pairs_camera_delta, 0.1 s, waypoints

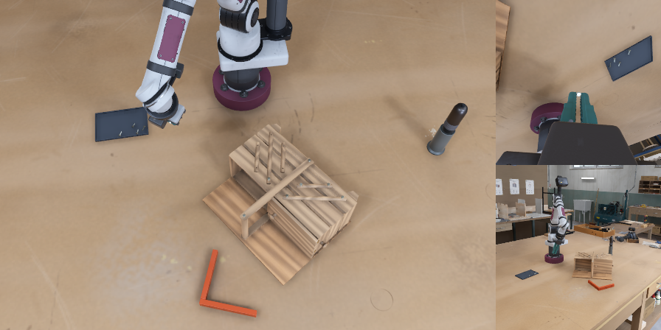R -183 -110 1114, -4 11 99, -89 -45 2, 6. Camera 1090, -1 -49 -87

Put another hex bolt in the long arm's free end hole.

position x=+50 y=+12 z=-9 rotation rx=-7.9 ry=-0.3 rz=+5.5 grip=-1
